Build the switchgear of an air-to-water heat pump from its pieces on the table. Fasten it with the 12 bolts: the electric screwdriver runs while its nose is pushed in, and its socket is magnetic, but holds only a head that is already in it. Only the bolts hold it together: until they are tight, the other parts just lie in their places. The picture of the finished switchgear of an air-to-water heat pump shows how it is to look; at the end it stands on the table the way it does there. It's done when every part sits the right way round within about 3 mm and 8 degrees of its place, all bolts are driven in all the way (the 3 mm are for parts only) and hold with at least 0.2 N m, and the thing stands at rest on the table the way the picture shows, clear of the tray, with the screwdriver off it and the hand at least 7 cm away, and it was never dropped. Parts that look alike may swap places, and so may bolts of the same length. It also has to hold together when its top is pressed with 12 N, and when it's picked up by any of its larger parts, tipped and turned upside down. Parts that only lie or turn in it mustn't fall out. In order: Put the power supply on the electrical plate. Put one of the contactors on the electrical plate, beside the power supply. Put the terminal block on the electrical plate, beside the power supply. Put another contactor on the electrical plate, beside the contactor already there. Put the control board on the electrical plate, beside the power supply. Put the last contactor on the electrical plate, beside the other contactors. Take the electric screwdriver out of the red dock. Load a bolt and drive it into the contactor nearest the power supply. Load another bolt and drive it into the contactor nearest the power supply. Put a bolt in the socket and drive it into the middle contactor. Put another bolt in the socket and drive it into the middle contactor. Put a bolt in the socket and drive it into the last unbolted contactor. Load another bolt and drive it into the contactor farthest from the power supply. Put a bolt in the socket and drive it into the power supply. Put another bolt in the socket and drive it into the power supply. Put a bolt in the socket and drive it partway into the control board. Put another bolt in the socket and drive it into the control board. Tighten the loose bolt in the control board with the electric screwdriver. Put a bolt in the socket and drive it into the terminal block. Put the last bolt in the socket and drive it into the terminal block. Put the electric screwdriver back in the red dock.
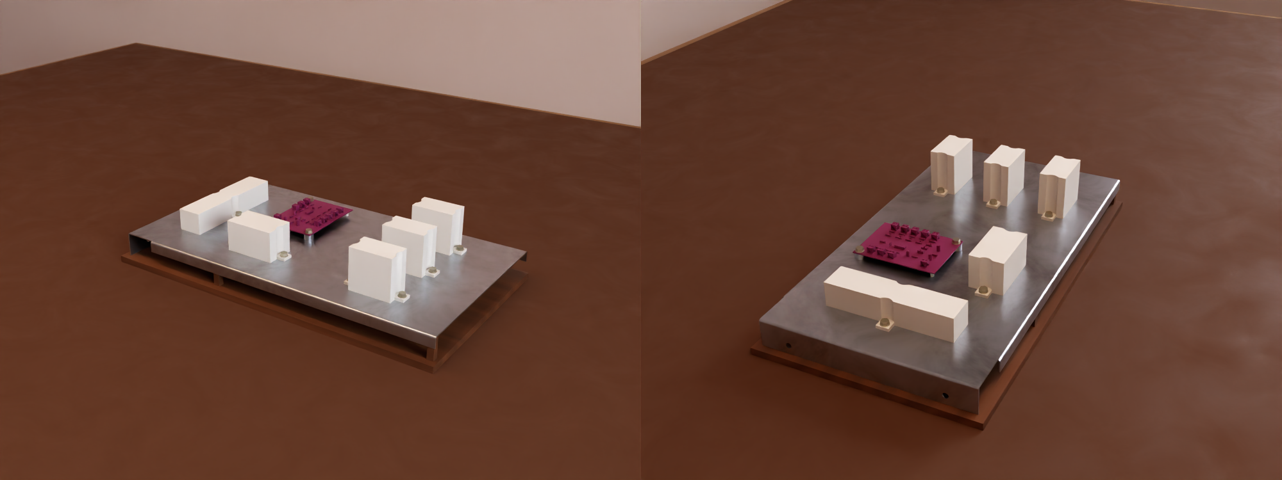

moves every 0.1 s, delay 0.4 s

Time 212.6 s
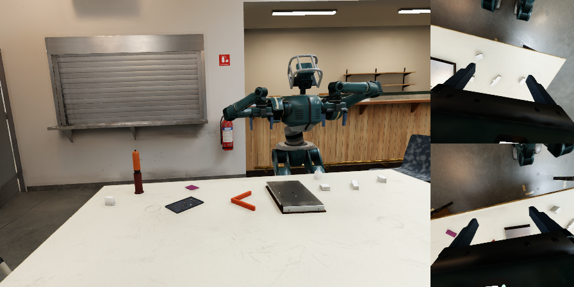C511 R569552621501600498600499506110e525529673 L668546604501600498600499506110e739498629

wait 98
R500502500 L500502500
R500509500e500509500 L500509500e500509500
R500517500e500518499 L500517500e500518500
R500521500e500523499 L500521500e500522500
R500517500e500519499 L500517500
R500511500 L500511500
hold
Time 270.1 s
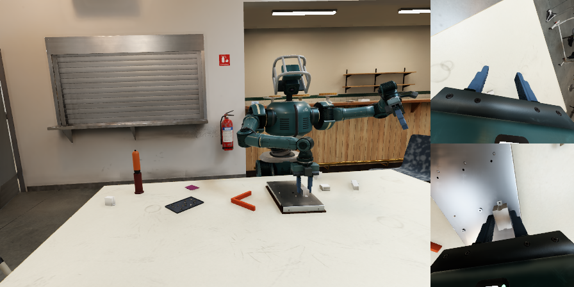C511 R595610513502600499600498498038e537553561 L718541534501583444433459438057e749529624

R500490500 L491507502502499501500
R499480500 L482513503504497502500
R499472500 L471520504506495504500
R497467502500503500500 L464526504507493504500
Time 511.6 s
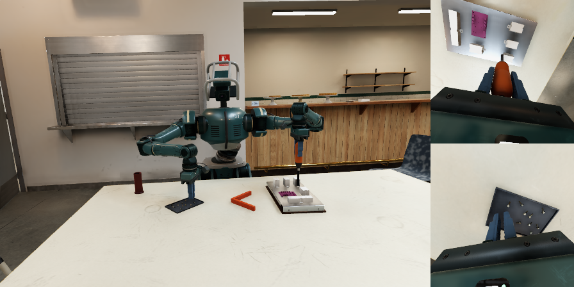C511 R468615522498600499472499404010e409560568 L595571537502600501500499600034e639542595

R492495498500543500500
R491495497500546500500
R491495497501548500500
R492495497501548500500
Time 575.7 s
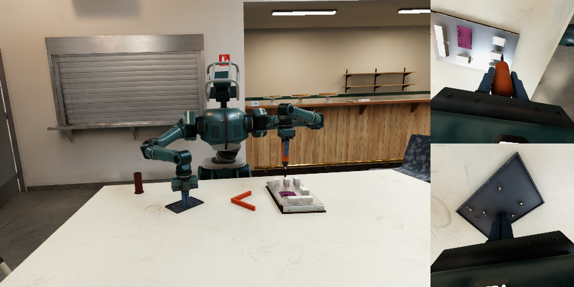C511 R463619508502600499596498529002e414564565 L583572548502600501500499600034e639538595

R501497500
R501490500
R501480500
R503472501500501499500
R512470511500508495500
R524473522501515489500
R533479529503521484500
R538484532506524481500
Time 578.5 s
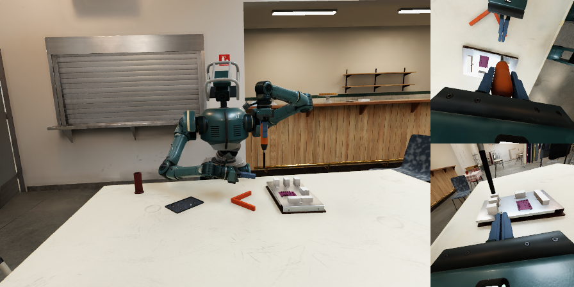C511 R545595531598520504504499400002e434597577 L552546533503600502500498600034e612511574

hold
L500499500
hold
hold
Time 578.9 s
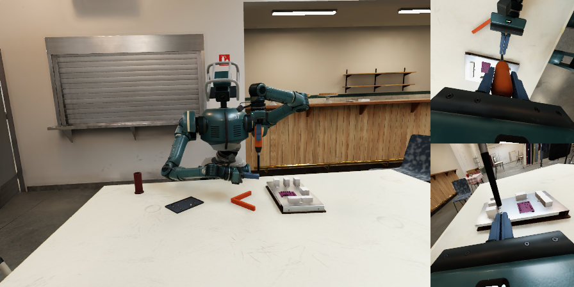C511 R548595531598519504504500400002e437597576 L546549530502600501500499600034e608512571

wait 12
L500502501
L499506502
L499508503
L499507502
L499506501
L499506500
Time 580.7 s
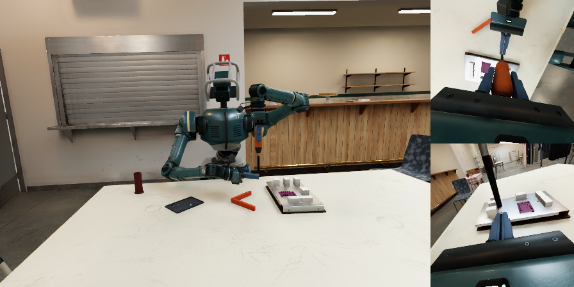C511 R548595531598519504504500400002e437597576 L546549530502600501500499600034e608512571

R500498500 L500507500
L500508500
L500507500
L499505500
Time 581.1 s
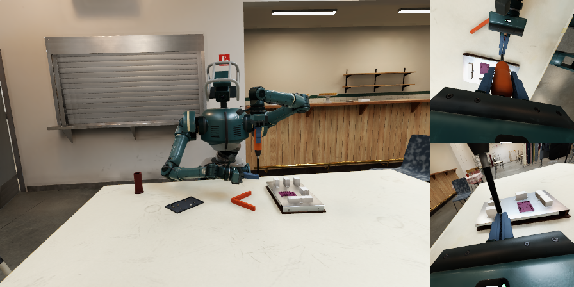C511 R548596531598520504504500400002e437597576 L546552531502600501500499600034e609513571

hold
L500503500
hold
L499504501
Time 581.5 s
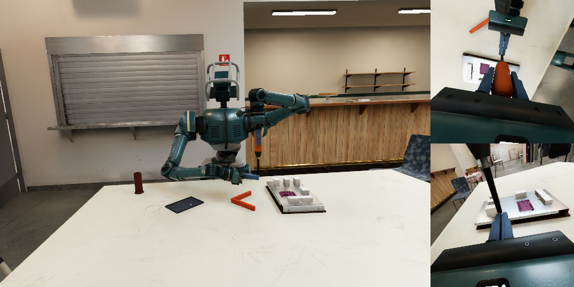C511 R548596531598521504504500400002e436597576 L546554530503600501500499600034e609514570

L499501502
L499497501
L499496500
Le499496501
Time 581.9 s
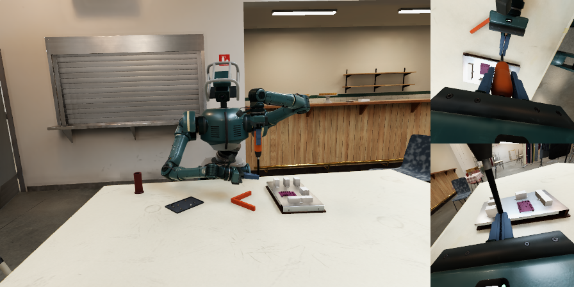C511 R548596531598520504504500400002e436597576 L546554530503600501500499600034e609514570

hold
hold
hold
hold
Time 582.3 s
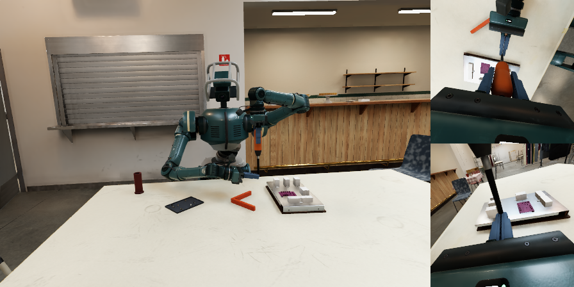C511 R548595531598519504504500400001e436597576 L545552530503600501500499600034e608513570

hold
hold
hold
hold
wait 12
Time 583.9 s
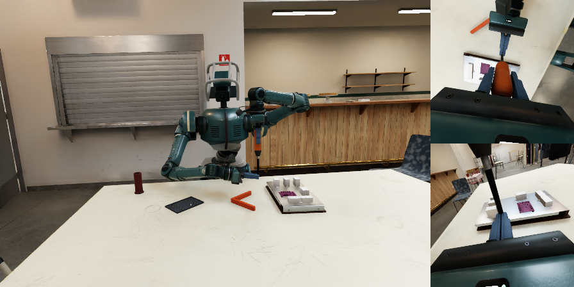C511 R548595531598519504504500400000e436597576 L545553530503600501500499600034e608512571

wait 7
R500500500500501500514
R500500500500501500509
hold
hold
hold
hold
hold
hold
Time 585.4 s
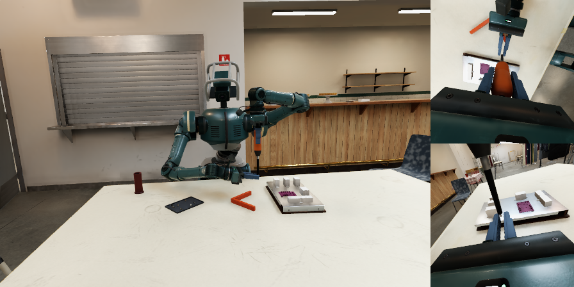C511 R548595531598520503503500400009e436597576 L545553530503600502500498600034e608512571

L500498500
L501493501
R499499500 L502487502
R491499499 L509487507
R482499498499500501500 L517492514
R476501497493499504500 L528496523
R472503496485499507500 L535498529
R467506493474498513500 L538499532
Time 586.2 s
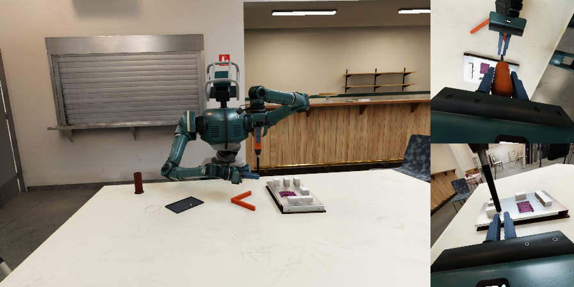C511 R548595531598519503504500400009e436597576 L546550531502600501500499600034e609512571

R463509491466496519500 L536501530
R460510489462492523500 L529507523
R458510488461489525500 L521515516
R455510487462486527500 L511521507e511509510
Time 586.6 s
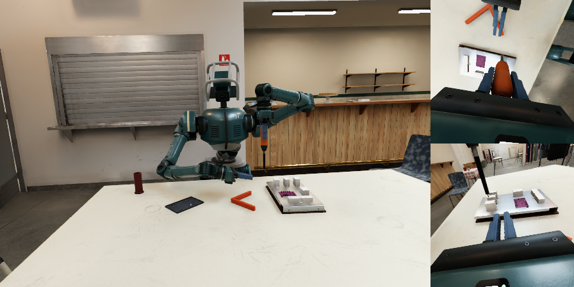C511 R539595530597525502504490401009e429595577 L556548540502600501500499600034e619513579

R453511488464483529500 L505525501
R454510488467480530500 L501526498
R454510488469478531500 L501527498
R454508488472476532500 L501522499
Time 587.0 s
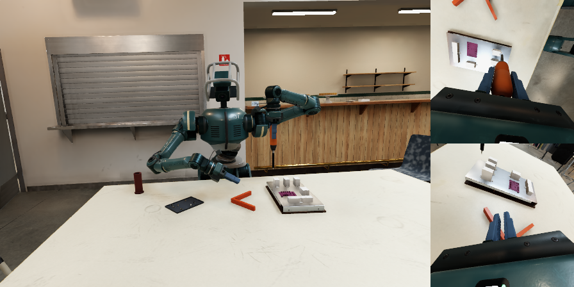C511 R522599525585551490524444421009e417585576 L569552550502600501500499600034e631518589

R452506488475473534500 L501517500
R453505489480472534500 L500509499
R456506490483472533500
R462508492488475529500
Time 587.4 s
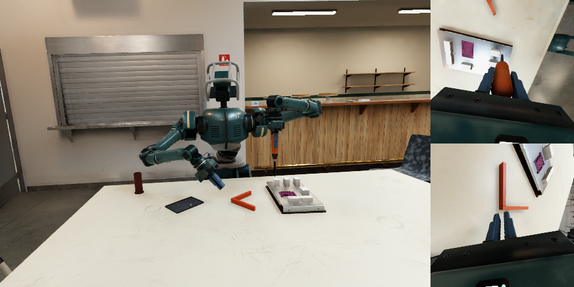C511 R502604520562575478568434467009e408574575 L570563550502600501500499600034e633522590

R468510494492480525500
R481514496496488515500
R491516498498494507500
R498512500
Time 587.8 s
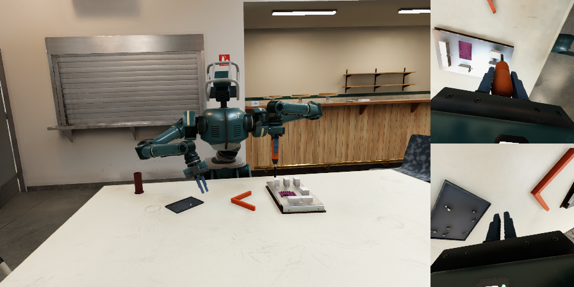C511 R483607515532590470594472518009e405565574 L570568549502600501500499600034e634524590

R500504500500500501500
hold
hold
hold
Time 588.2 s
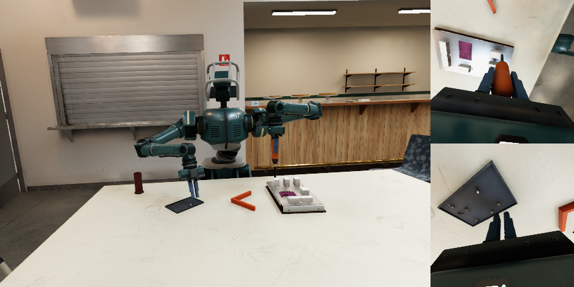C511 R473612513516593467592498539009e404564574 L570568549502600501500499600034e634524590

hold
hold
hold
hold
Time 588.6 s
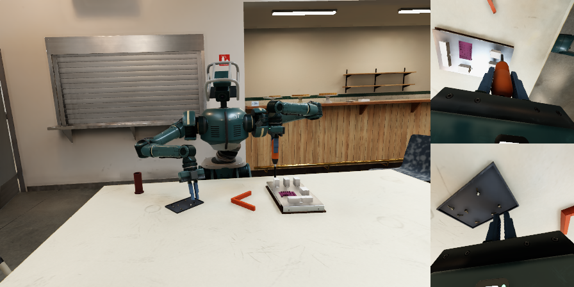C511 R473613513515593467592499539009e404564574 L570568549502600501500499600034e634524590

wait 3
L500501499
L501503497
L500503497
L500501499
L501500501
